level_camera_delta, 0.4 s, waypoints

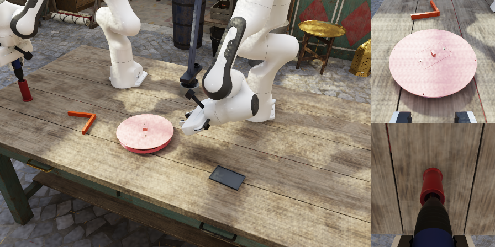R -768 658 1335, -1 100 1, -39 0 -92, 37. L 13 691 974, -80 48 36, 41 0 91, 40. Camera 1603, 1 59 81, 100 -2 0

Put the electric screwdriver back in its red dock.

R500512500500500500464 L500500500
